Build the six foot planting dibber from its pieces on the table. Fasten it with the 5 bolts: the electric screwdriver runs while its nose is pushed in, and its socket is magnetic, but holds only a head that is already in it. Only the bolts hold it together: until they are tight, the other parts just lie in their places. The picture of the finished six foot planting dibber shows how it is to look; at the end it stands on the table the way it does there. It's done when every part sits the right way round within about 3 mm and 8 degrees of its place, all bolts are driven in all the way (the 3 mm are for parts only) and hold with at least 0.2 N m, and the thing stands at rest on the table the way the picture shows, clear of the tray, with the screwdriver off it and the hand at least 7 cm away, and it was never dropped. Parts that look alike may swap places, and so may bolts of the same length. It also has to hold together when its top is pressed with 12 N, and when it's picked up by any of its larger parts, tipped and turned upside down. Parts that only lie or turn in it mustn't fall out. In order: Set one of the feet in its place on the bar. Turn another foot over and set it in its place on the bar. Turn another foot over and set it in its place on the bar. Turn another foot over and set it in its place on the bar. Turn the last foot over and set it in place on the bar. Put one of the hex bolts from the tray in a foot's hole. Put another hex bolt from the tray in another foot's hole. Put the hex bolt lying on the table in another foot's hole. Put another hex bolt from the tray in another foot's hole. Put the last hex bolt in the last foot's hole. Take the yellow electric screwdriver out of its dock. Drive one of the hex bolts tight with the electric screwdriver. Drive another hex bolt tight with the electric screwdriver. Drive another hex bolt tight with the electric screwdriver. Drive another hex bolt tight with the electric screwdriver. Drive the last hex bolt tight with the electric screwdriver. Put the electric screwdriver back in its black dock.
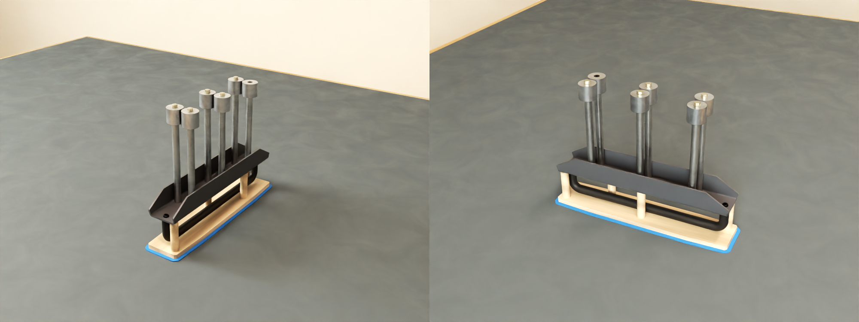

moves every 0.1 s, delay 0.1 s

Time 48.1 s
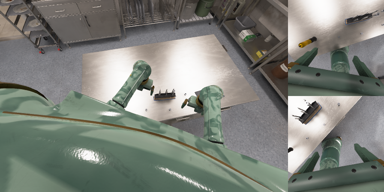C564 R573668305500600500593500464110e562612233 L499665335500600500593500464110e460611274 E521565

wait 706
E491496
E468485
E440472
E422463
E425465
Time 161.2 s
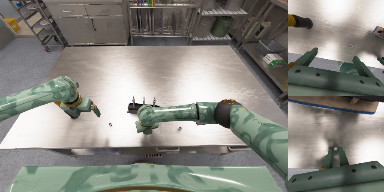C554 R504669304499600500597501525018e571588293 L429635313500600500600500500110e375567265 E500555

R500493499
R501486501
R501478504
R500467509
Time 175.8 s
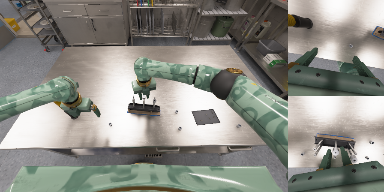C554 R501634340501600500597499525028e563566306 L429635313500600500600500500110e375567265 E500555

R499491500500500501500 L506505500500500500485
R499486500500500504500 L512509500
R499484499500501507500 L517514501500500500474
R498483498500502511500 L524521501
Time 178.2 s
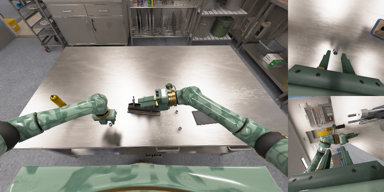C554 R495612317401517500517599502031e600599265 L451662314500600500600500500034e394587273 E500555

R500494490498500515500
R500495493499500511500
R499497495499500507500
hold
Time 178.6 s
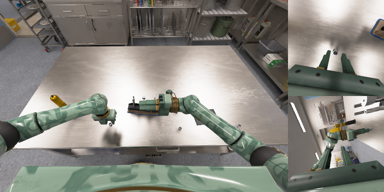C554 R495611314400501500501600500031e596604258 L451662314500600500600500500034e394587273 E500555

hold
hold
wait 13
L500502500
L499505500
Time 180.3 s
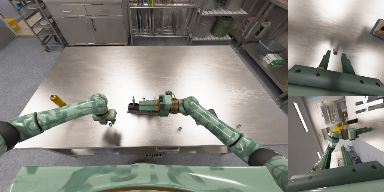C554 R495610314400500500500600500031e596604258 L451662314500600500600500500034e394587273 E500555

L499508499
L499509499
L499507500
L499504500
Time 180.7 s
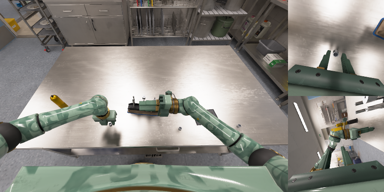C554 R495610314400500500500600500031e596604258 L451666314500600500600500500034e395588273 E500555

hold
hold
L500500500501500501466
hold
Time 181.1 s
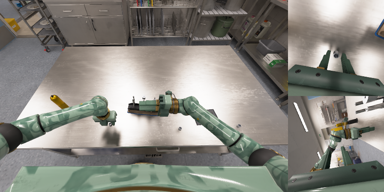C554 R495610314400500500500600500031e596604258 L451666314500600501600500500023e395588272 E500555

L500499499500500500500
hold
hold
L500500500
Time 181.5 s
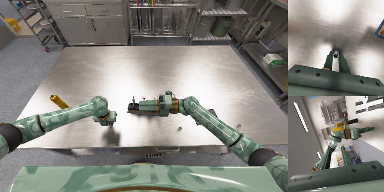C554 R495610314400500500500600500031e596604258 L450666314500600500600500500018e395588272 E500555

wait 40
L501497500
L501494500500500499500
L501488499500500496500
L502484499500500493500
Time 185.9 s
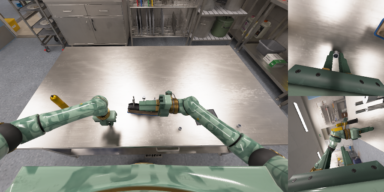C554 R495610314400500500500600500031e596604258 L451665314501600501600499500018e394587272 E500555

L504479499500500489500
L506475500500500486500
L508473500500500483500
L509474500500500481500
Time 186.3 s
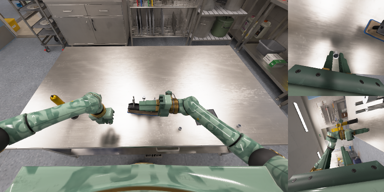C554 R495610314400500500500600500031e596604258 L453654314520598501598480500018e387583269 E500555

L510474499500500480500
L510474499500500480500
L511473499500499480500
L512473499500500479500
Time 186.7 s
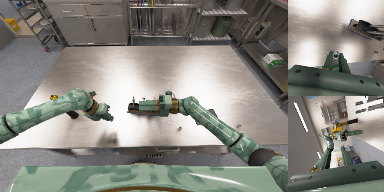C554 R495610314400500500500600500031e596604258 L457644314544590501590456500018e381579263 E500555

L514473500500500479500
L515474500500500480500
L517474500500500480500
L517475500500500480500
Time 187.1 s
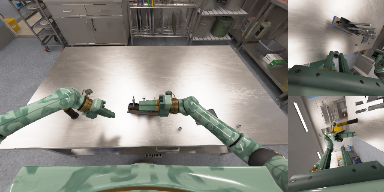C554 R495610314400500500500600500031e596604258 L462633314568574502574432500018e378578259 E500555

L517475500500500480500
L518475499500500480500
L519477498500500480500
L520478498500500479500
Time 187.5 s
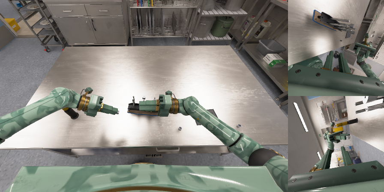C554 R495610314400500500500600500031e596604258 L469623314586552502552414500018e379581256 E500555

L520479499500500480500
L520480499500500480500
L522483499500500480500
L523486500500500481500
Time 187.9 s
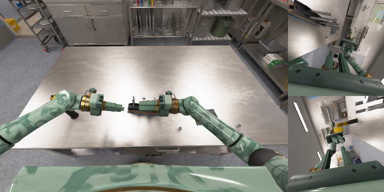C554 R495610314400500500500600500031e596604258 L477614313597525502525403500018e385589254 E500555

L522489500500500484500
L519492500500500487500
L514496499500500491500
L509498499
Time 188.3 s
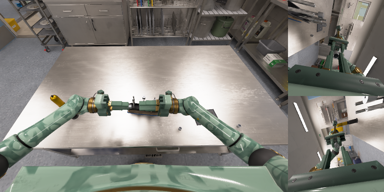C554 R495610314400500500500600500031e596604258 L486610314600502501502400500018e393597253 E500555

L504498499500500498500
hold
L500500500
hold
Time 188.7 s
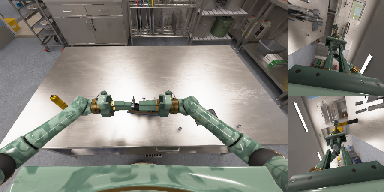C554 R495610314400500500500600500031e596604258 L487610313600501502501400500018e394598253 E500555

hold
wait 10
R498499499
R496499499
R493499499
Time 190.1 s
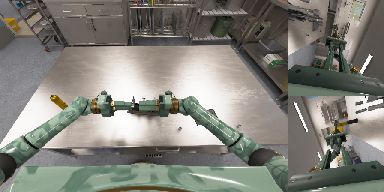C554 R495610314400500500500600500031e596604258 L487610314600501501501400500018e394598253 E500555

R490500499500499499500
R488500499
R488499499500500499500
R490499499500500499500
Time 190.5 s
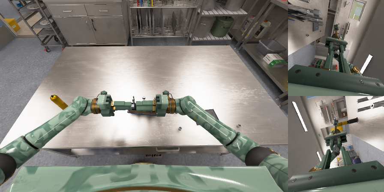C554 R490610313400501499501600500031e593605260 L487610314600501502501400500018e394598253 E500555

R494499499
R498500500
hold
hold
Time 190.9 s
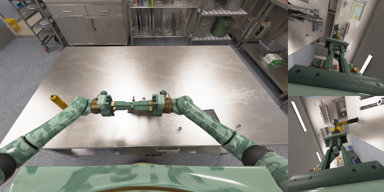C554 R488610313400501499501600500031e592605261 L487610314600501501501400500018e394598253 E500555

R500499500500500500469
hold
hold
hold
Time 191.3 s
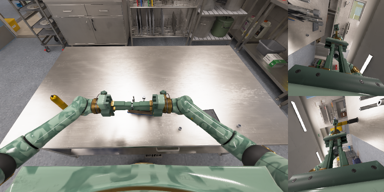C554 R488610314400502499502600500018e592605261 L487610314600501501501400500018e394598253 E500555

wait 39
L500500499500500501515
hold
R500500499 L500499500500500500500
R501500499 L499499500
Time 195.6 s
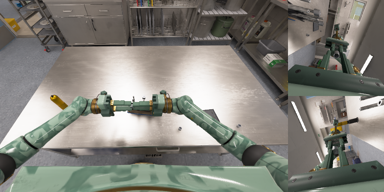C554 R488610314400501499501600500018e592605261 L487610313600501502501400500033e394598253 E500555

R504500500500500498500 L497499500
R507501501500500496500
R510501502500500493500 L500499500
R512502503500500489500 L504499499
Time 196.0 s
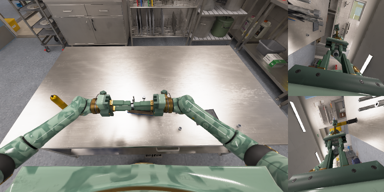C554 R490610314400505499505600500018e596603262 L486610313600501502501400500033e393597253 E500555

R515503504500500485500 L508499498
R515504506500500482500 L511499498
R515504508500500481500 L513499499
R513504510500499481500 L512500500500501499500
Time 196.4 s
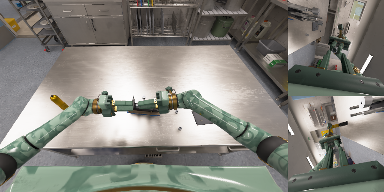C554 R496612316404527499527596500018e604593270 L490609313600501501501400500033e395599254 E500555

R513503512500499480500 L508500500
R512503513500500480500 L505500500
R511502513501500480500
R511503513501500481500
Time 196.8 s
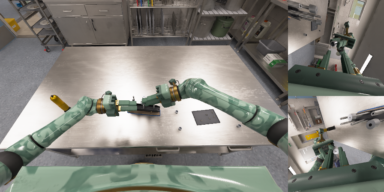C554 R501614321415553499553585500018e606582280 L493610313600500500500400500033e397600255 E500555

R511503513500500481500
R510504513500500480500
R509504513500500480500
R509504513500500480500
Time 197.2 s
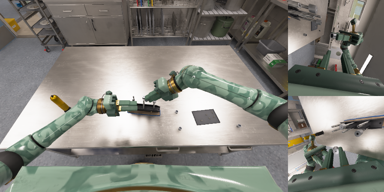C554 R506616327435576499576565500018e603574289 L493610313600500501500400500033e397600255 E500555

R510503513500500480500
R511504512500500480500
R511505512500500481500
R510506512500500481500
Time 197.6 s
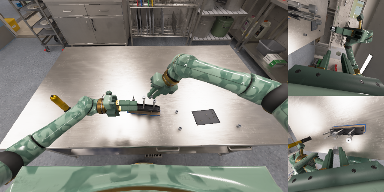C554 R510617332456590499590544500018e596566298 L493610313600500501500400500033e397600255 E500555

R509507512500500480500
R508509510500500481500
R507511508501500482500
R506511506501500484500
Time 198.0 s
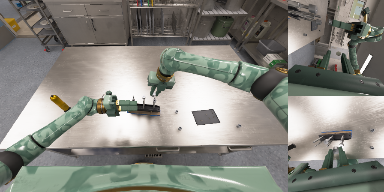C554 R514622337485599499599515500018e586561304 L493610313600500501500400500033e397600255 E500555

R505510505500500487500
R503508503500500491500
R501507501
R500504499500500498500
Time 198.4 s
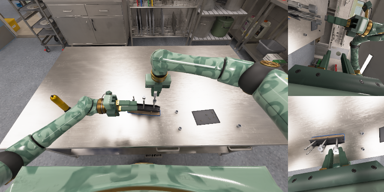C554 R515626339499600499600501500018e580560306 L493610313600500501500400500033e397600255 E500555

hold
hold
hold
L500500500
hold
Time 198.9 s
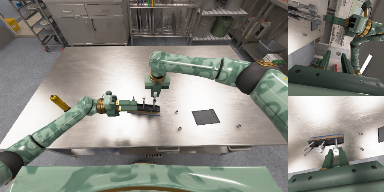C554 R515626339499600499600501500018e579560306 L493610313600500501500400500033e397600255 E500555

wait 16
R500500500
R501501500501500500500
R501502500
R500504500
R500506500
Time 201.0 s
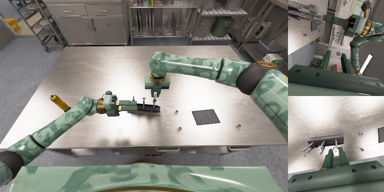C554 R515627339499600500600501500018e579560306 L493610313600500501500400500033e397600255 E500555

R500508500
R501508499
R500507499
R500505499
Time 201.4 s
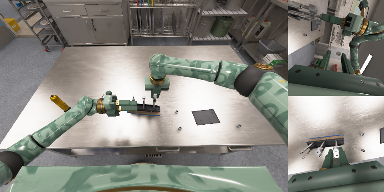C554 R515630339500600500600500500018e579562306 L493610313600500501500400500033e397600255 E500555

R499503499
hold
hold
R500500500
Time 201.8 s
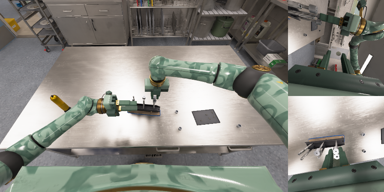C554 R515632339499600500600501500018e579563306 L493610313600500501500400500033e397600255 E500555

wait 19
R501500499
hold
R501499498
R501499499500500501500
R500500500
